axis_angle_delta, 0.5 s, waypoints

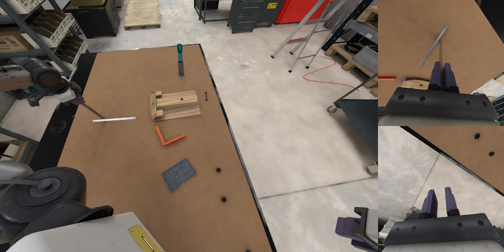R 390 -270 312, 0 0 -100, 0 100 0, 20. L 187 684 221, 8 21 -97, 30 93 23, 7. Base. Head 40 60. Camera 211 43 666, 38 32 -87, 64 -77 0

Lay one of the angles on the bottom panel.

right position: 0.0 0.0 0.0
left position: -0.3 -4.1 -0.2; rotation: -0.72 0.01 -0.69 1.7; gripper: 0.0
base: 0.0 0.0 0.0
head: -0.1 0.0
